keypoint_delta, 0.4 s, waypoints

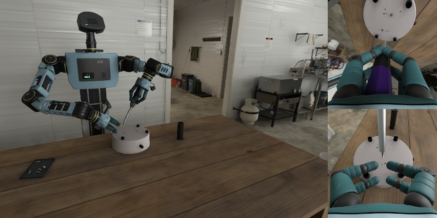R -237 416 971, 66 58 49, 59 1 -81, 14, tips 19 -15 109, 19 15 109, -19 15 109, -19 -15 109. L -157 282 1031, -46 85 -26, 65 13 -75, 0, tips 20 7 128, 19 -8 129, -19 -8 129, -19 9 129. Base. Camera 1320, 1 30 95, 100 -2 0

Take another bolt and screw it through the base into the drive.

R473494484500504495481522498t500500500i500500500m500500500r500500500 L471487479532518520525515511t499489495i500522487m500520488r500479488 B500500500
